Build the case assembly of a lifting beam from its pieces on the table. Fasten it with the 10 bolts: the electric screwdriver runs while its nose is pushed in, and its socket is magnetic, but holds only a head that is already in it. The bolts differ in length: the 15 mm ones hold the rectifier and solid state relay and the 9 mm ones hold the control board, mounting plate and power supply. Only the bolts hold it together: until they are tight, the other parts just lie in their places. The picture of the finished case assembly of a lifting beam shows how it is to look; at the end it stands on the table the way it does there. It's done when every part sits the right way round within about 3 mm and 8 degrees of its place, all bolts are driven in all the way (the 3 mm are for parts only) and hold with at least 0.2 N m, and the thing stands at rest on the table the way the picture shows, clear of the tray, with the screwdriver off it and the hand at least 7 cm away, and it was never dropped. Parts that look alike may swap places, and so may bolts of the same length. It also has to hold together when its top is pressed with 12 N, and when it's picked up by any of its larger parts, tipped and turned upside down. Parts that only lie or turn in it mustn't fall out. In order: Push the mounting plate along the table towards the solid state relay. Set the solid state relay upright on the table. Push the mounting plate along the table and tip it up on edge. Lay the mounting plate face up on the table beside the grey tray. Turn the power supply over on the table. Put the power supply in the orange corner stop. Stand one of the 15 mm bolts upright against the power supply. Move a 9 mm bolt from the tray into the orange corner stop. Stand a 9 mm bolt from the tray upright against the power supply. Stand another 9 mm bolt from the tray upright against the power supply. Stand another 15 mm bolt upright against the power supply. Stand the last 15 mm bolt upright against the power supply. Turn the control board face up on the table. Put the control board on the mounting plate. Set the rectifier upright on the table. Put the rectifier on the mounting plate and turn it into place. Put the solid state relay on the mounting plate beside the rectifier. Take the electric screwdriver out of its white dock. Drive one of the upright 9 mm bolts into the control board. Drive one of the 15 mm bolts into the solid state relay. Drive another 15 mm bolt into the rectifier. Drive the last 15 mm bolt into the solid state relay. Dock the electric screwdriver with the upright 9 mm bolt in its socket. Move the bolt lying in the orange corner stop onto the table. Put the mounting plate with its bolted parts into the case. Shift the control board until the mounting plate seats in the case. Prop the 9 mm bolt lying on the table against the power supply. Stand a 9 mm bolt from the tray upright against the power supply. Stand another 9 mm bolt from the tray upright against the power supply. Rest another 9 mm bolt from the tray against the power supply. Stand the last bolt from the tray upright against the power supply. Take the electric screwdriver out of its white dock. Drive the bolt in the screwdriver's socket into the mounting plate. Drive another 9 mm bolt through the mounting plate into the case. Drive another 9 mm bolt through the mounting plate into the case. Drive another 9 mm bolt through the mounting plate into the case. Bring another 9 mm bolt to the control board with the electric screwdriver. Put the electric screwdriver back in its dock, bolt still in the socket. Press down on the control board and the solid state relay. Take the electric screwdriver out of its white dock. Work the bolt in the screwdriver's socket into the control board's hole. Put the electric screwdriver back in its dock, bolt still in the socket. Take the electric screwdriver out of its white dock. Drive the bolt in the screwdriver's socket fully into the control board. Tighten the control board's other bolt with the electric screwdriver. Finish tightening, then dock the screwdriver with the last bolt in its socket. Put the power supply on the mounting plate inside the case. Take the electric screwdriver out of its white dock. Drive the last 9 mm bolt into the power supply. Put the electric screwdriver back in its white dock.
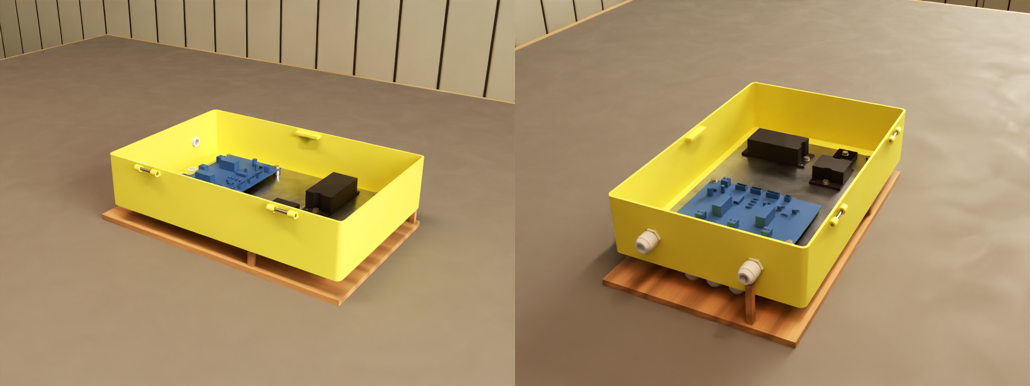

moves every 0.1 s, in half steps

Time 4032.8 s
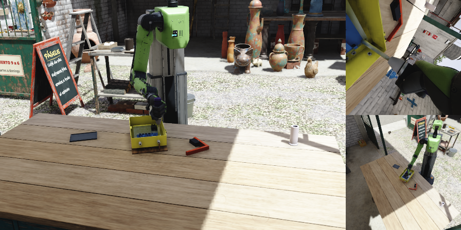C521 R471656655463513408593514465000t537563603i519534572m505533571r491529566e444641776

hold
hold
Rr499516490
hold
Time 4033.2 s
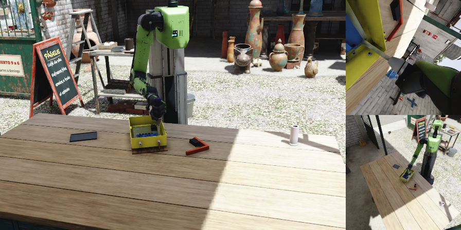C521 R471656655463513408593514465000t537563603i519534572m505533571r491529567e444641775

hold
hold
hold
hold
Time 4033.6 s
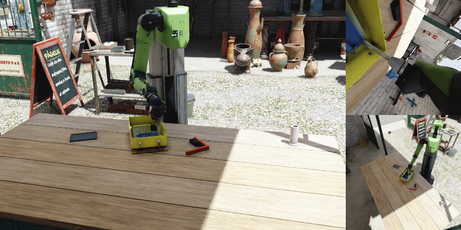C521 R471656655463513408593514465000t537563603i519534572m505533571r492529567e444641776

hold
hold
hold
Rr498515490
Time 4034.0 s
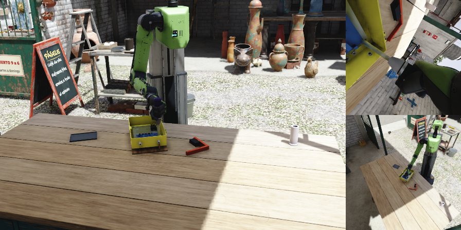C521 R471656655463513408593514465000t537563603i519534572m505533572r492529567e444641776

hold
hold
hold
hold
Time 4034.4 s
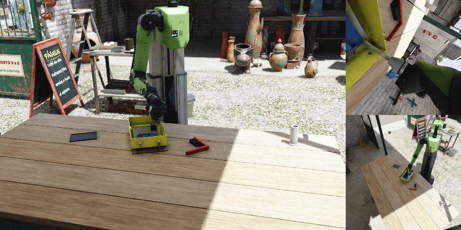C521 R471656655463513408593514465000t537563603i519534572m505533571r491529567e444641775

Ri502510481
hold
hold
Rr498515489
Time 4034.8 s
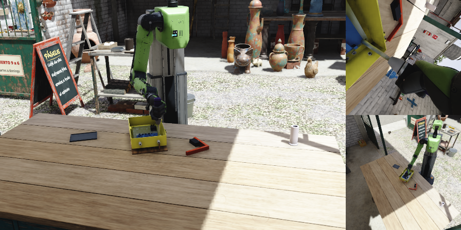C521 R471656655463513408593514465000t537563603i519534573m505533571r491529567e444641776

hold
hold
hold
hold
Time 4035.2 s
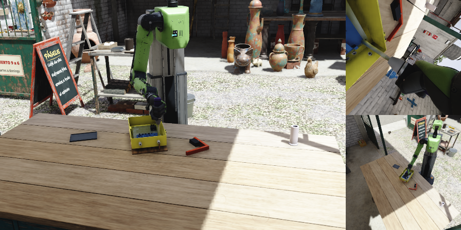C521 R471656655463513408593514465000t537563603i519534573m505533572r491529566e444641776

hold
hold
hold
Rr498516490
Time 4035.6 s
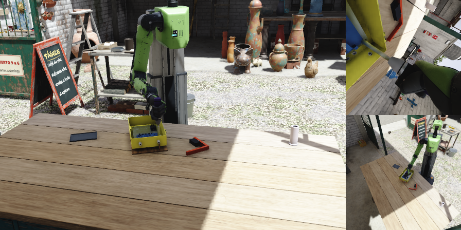C521 R471656655463513408593514465000t537563603i519534572m505533571r491529566e444641776

hold
hold
hold
hold
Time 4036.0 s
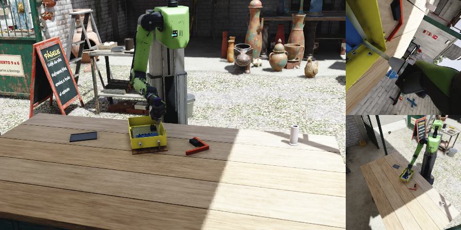C521 R471656655463513408593514465000t537563603i519534573m505533571r491529566e444641776

hold
Rm501512485
hold
hold
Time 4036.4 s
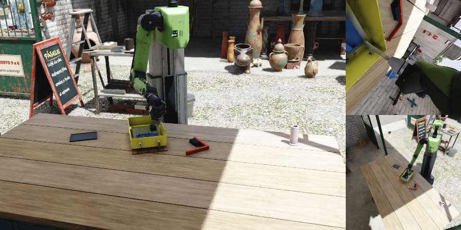C521 R471656655463513408593514465000t537563603i519534572m506533571r491530567e444641776

Rm500512485
hold
hold
hold
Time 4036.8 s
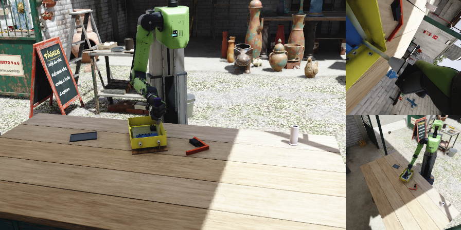C521 R471656655463513408592515465000t537563603i519534572m506533571r491530568e444641776

Rr499515488
hold
hold
hold
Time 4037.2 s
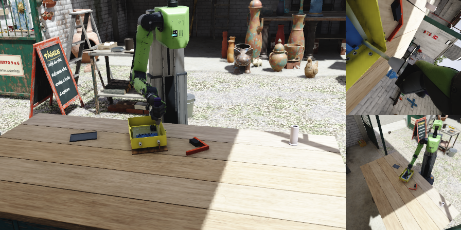C521 R471656655463513408592515465000t537563603i519534572m506533571r491530567e444641776

Rr498514488
hold
Rr498514487
hold
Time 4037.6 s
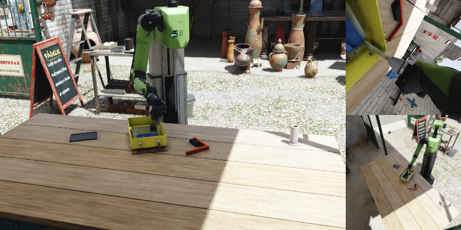C521 R471656655463513408592515465000t537563603i519534572m506533571r491529567e444641776

hold
Rm500513486
hold
hold
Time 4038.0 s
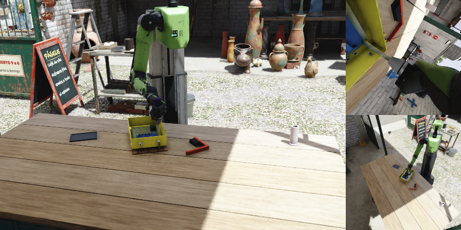C521 R471657655463513408592515465000t537563603i519534572m506533571r491529567e444641776

hold
hold
Rr499515487
hold
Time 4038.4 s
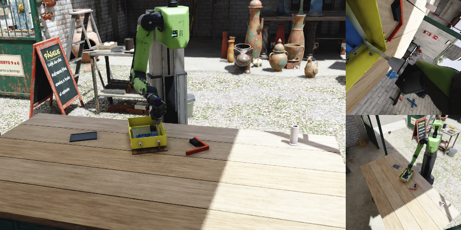C521 R471657655463513408592515465000t537563603i519534572m506533571r491529567e444641776

hold
Rm499513487
hold
hold
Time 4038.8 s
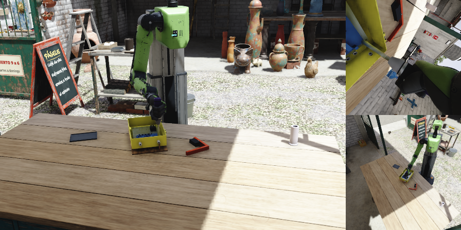C521 R471657655463513408592515465000t537563603i519534572m505533571r491529567e444641776

hold
hold
hold
Rr499514487
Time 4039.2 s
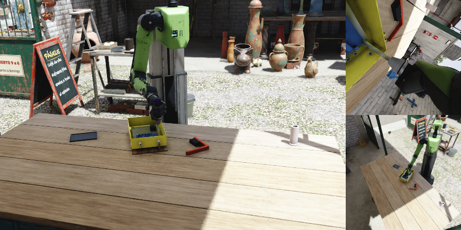C521 R471657655463513408592515465000t537563603i519534572m505533571r491529567e444641776

Rm500513487
hold
hold
hold
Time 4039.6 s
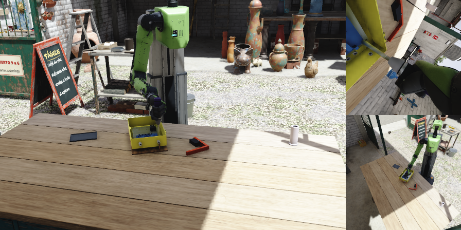C521 R471657655463513408592515465000t537563603i519534572m505533571r491529567e444641776

R500500491501500506500
R503498496499498507500
R502498499496496506500
R500498500494496507500
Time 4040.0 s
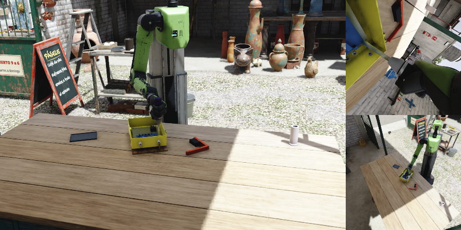C521 R471656656465510407593514466000t537563603i519534572m505533571r491529567e443642777

R500498500494496507500
R501496502494496507500m501513486r498514487
R502496504493496508500
R503496505492496506500
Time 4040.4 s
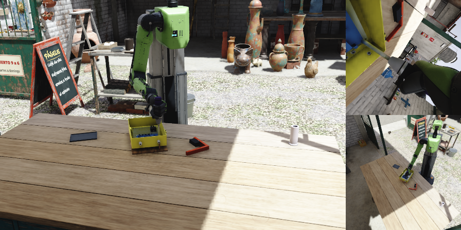C521 R472655658467504406594513468000t537563603i520534572m506533571r491529567e442642779

R503498507490496507500
R502498510491496509500
Ri502511482r499514486
R500498504496498506500m500512486
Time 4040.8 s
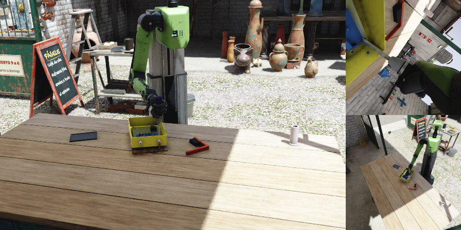C521 R473655659469500405594512469000t537563603i520534572m506533572r491530568e442642781

R500500504496498506500
hold
Rm499512486
Rr498513485
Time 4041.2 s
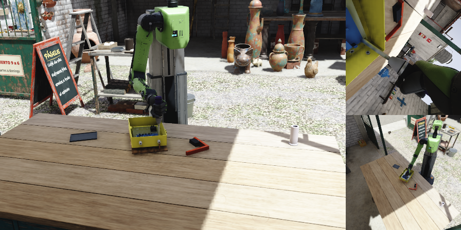C521 R472654659469500405594512469000t537563603i520534572m506533572r491530568e442642781

hold
Rt498503499
Rt497504498
hold
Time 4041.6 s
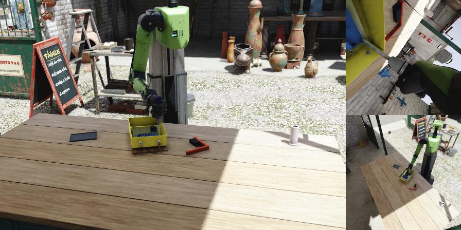C521 R472655659469500405594511469000t536563603i519534572m505533572r491530568e442642781

Rt497505498
Rt496505498
Rt496505497
Rt496506497r499513484
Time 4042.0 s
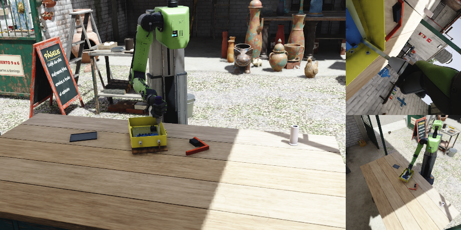C521 R472654659469500405594511469000t535563603i519534572m505533572r491530568e442642781

Rt497504498
Rt499502499
Rm500512486
hold
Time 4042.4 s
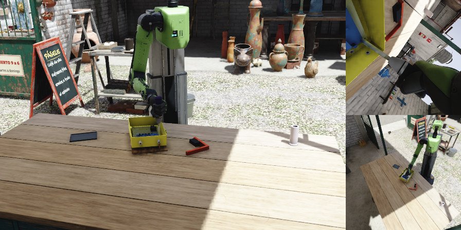C521 R472654659469500405594512469000t536563603i519534572m505533571r491529567e442642781

Rt498504498
Rt497504498
Rt497505498
Rt497505497
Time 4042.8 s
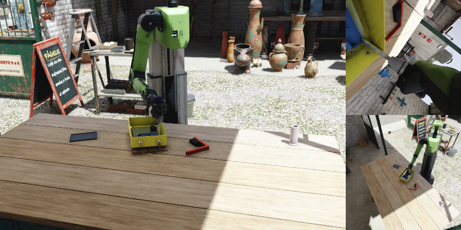C521 R472654659469500405594512469000t536563603i519534572m505533571r491529567e442642781

hold
Rt496506497
Rt496506497
Rm501512486r499513484
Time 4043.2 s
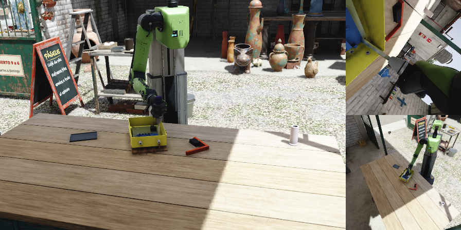C521 R472654659469500405594512469000t535564603i519534572m505533571r491529567e442642781

hold
hold
hold
hold
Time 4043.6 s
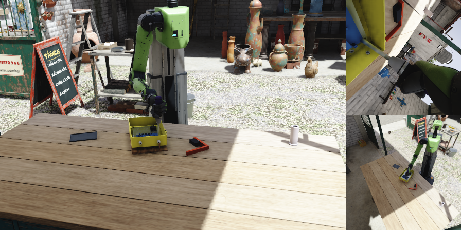C521 R472654659469500405594512469000t535564603i519534572m506533571r491529567e442642781

Rm500512486
R501500502t497506496i503511482
Rt497507496
hold
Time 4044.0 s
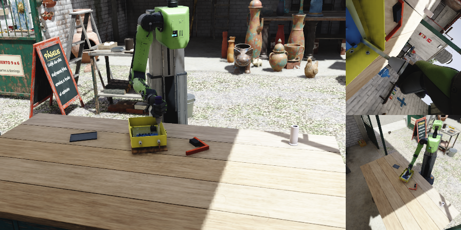C521 R472654659469500405594512469000t535564602i519534572m506533571r491529567e442642781

Rt498503499
Rt499502499
Rt499502499
Rm499512486
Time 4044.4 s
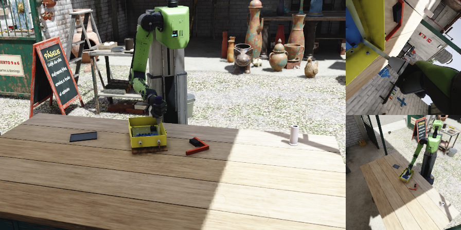C521 R472654659469500405594512469000t536563603i520534572m506533571r491529567e442642781

hold
hold
hold
hold
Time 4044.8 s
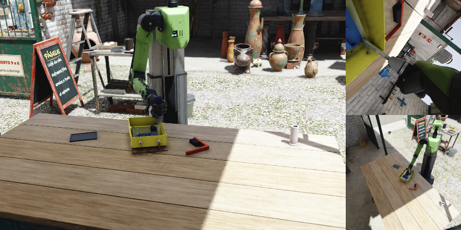C521 R472654659469500405594512469000t537563603i520534572m505533571r491529567e442642781

hold
Ri502511482
hold
Rm500512486
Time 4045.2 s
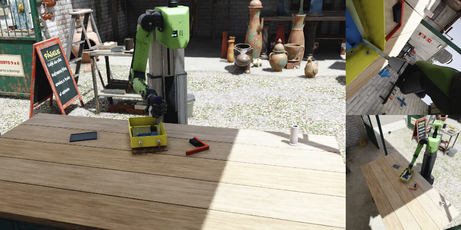C521 R472654659469500405594512469000t537563603i520534572m505533571r491529567e442642781

hold
hold
Rt497504498
hold
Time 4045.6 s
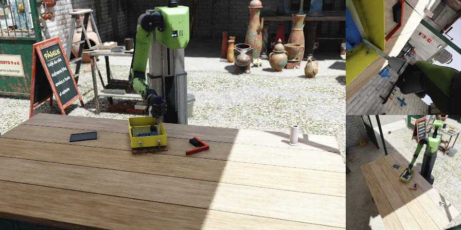C521 R472654659469500405594512469000t536563603i520534572m505533571r491529567e442642781

Rt496505497
hold
Rt496506497
hold
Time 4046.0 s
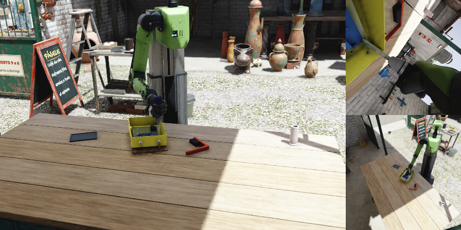C521 R472654659469500405594512469000t535563602i519534572m505533572r491529567e442642781

Rt497504498
Rt498504498
hold
hold
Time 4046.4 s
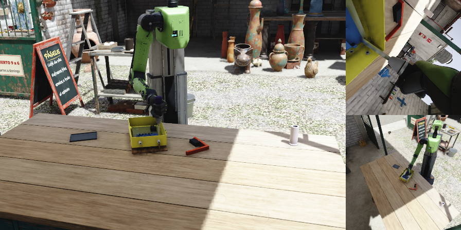C521 R472654659469500405594512469000t536563603i519534572m505533572r491529567e442642781

hold
Rt497505497
hold
Rt497506497
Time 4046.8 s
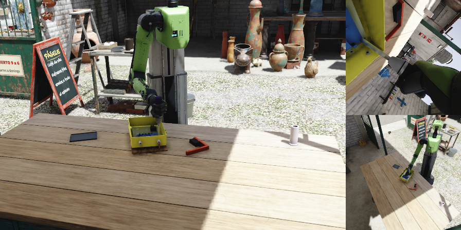C521 R472654659469500405594512469000t536564602i519534572m505533572r491529567e442642781

hold
Rt496506497
Rt496507496
hold
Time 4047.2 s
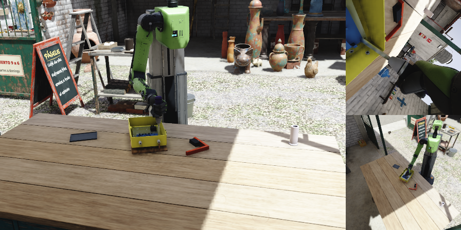C521 R472654659469500405594512469000t535564603i519534572m505533572r491529567e442642781

hold
Rt496507496
hold
Rt496508495m501512485
